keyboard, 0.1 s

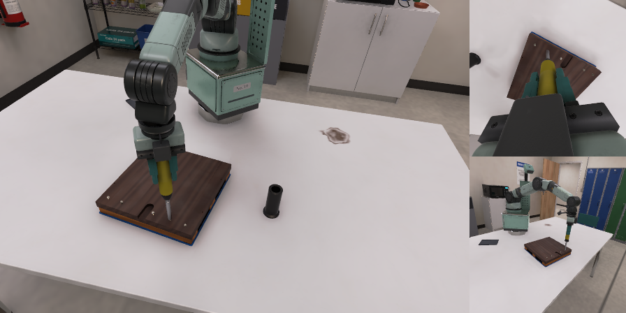R -132 469 482, 0 100 0, -95 0 -31, 30. Camera 684, 4 65 76, 100 -5 0

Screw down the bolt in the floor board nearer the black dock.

> x30
